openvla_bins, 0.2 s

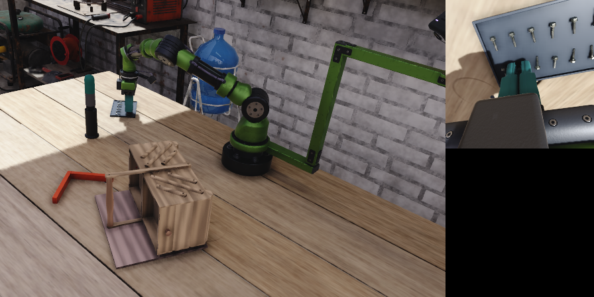R -368 -159 1597, -12 87 48, -9 -50 86, 6. Camera 708, 12 -87 -49

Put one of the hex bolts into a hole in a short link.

128 126 127 125 150 140 0
